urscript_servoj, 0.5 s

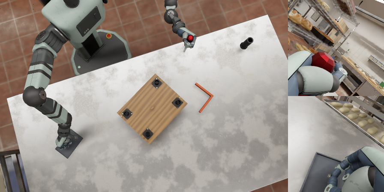R joints 127 44 -10 101 36 24 64, 423 -582 27, 41 -8 -91, -19 -98 1, 0, tips 15 34 90, 16 44 92, 6 37 56, -8 35 49. L joints 131 58 32 116 -30 32 6, 604 194 373, 57 -82 9, -82 -57 -8, 0, tips 30 -55 86, 17 -29 60, 5 -28 60, -8 -25 56. Torso joints 669. Base. Camera 704 -225 1418, -10 11 -99, 75 66 0
servoj([2.2203, 0.7696, -0.1663, 1.7565, 0.6237, 0.4257, 1.1110]) # right
rq_move(255) # right
set_thumb([0.015, 0.034, 0.090]) # right
set_index([0.016, 0.044, 0.092]) # right
set_middle([0.006, 0.037, 0.056]) # right
set_ring([-0.008, 0.035, 0.049]) # right
servoj([2.2843, 1.0165, 0.5603, 2.0172, -0.5248, 0.5513, 0.1061]) # left
rq_move(255) # left
set_thumb([0.030, -0.055, 0.086]) # left
set_index([0.017, -0.029, 0.060]) # left
set_middle([0.005, -0.028, 0.060]) # left
set_ring([-0.008, -0.025, 0.056]) # left
set_torso([0.669])
set_base([0.000, 0.000, 0.0000])

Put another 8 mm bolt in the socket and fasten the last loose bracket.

servoj([2.2198, 0.8100, -0.2453, 1.7765, 0.4031, 0.5099, 0.8741]) # right
set_thumb([0.015, 0.036, 0.088]) # right
set_index([0.017, 0.042, 0.090]) # right
set_middle([0.005, 0.037, 0.057]) # right
set_ring([-0.008, 0.034, 0.050]) # right
servoj([2.2895, 1.0165, 0.5598, 2.0180, -0.5159, 0.5509, 0.1088]) # left
set_thumb([0.029, -0.059, 0.083]) # left
set_index([0.019, -0.038, 0.045]) # left
set_middle([0.005, -0.038, 0.049]) # left
set_ring([-0.008, -0.035, 0.043]) # left
set_base([0.000, 0.000, 0.0002])
